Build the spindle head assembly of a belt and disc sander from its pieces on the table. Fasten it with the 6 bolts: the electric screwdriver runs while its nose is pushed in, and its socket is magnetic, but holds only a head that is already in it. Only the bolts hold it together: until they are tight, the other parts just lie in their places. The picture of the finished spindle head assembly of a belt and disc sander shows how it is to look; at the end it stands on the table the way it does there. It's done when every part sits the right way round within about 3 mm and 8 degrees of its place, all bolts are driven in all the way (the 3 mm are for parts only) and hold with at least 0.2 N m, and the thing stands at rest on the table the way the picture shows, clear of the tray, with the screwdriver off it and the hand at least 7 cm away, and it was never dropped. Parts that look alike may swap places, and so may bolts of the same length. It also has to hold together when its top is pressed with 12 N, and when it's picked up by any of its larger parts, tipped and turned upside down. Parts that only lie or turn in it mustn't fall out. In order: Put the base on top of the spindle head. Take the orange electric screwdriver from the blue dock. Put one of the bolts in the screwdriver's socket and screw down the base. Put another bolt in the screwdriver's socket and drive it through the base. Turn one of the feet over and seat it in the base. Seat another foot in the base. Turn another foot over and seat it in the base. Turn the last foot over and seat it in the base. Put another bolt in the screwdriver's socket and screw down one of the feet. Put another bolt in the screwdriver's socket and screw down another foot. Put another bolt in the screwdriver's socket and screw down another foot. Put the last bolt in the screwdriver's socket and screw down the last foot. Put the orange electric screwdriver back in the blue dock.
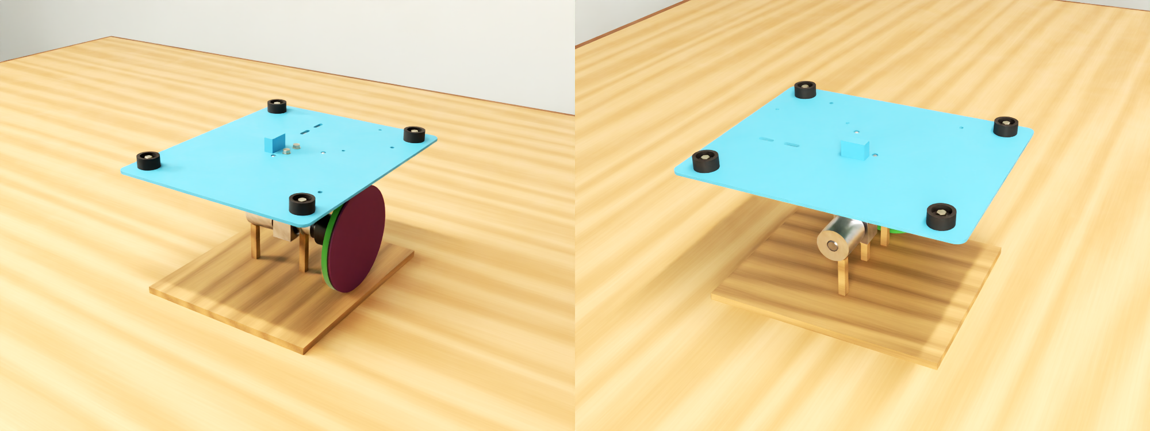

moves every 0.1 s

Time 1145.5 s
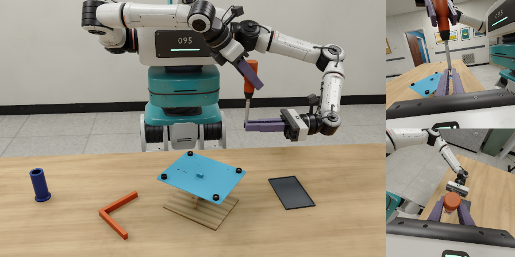C530 R553596497559577522535500406037e439552506 L546631493401499490490499599011e629602567

L501500500
L506501500
R499499500 L513502501
R494498500 L525504503
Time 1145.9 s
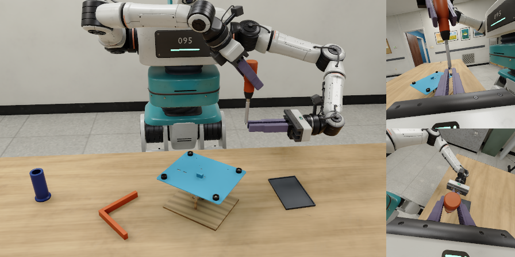C530 R553596497559577522535500406037e439552506 L550632493401499490490499599011e629602568

R487498498 L536504505500500500540
R476500491500501500500 L543502511500500500540
R466503485501502501500 L546499517500500500540
R461507478501504501500 L544497519500500500540
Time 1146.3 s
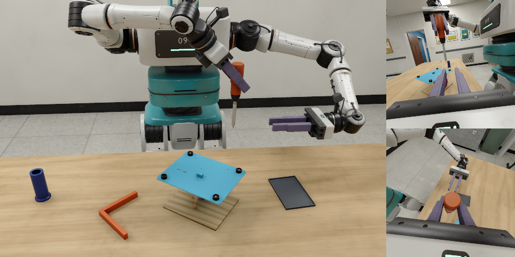C530 R543597493560578521533500406037e430552505 L567633498401500489489499599027e631600573

R460510474500505500500 L538497518500501500533
R458512474500506500500 L526498513
R456512475500506501500 L515498508
R456511473500505501500 L506499504
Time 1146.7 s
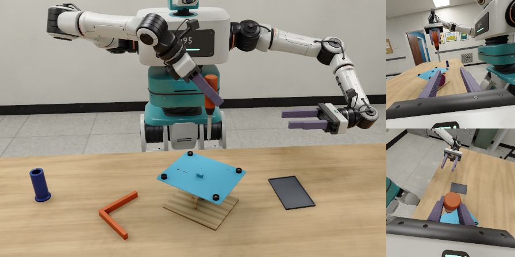C530 R522602480561578515523501403037e415556507 L580632504401500490490499599060e632598577

R457510471500505500500 L502500501
R457510469500506500500
R458509470500506500500
R460508473500505500500
